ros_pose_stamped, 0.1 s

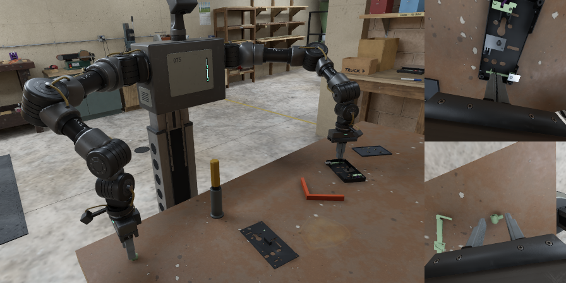R 484 -471 43, 0 0 -100, -100 9 0, 42. L 545 484 49, 0 -1 -100, -54 -84 1, 1. Base. Camera 1142 -629 624, -75 53 -39, 59 80 -5
right_pose: {position: {x: 0.4842, y: -0.4712, z: 0.0427}, orientation: {x: 0.675, y: -0.737, z: 0.000, w: 0.000}}
right_gripper: {position: 0.0423}
left_pose: {position: {x: 0.5447, y: 0.4838, z: 0.0488}, orientation: {x: 0.960, y: -0.281, z: 0.001, w: 0.005}}
left_gripper: {position: 0.0012}
base: {forward: 0.0000, left: 0.0000, turn_left: 0.000}

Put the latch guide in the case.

right_pose: {position: {x: 0.4841, y: -0.4712, z: 0.0428}, orientation: {x: 0.675, y: -0.737, z: 0.000, w: 0.001}}
left_pose: {position: {x: 0.5451, y: 0.4848, z: 0.0436}, orientation: {x: 0.960, y: -0.281, z: 0.002, w: 0.005}}
left_gripper: {position: 0.0040}
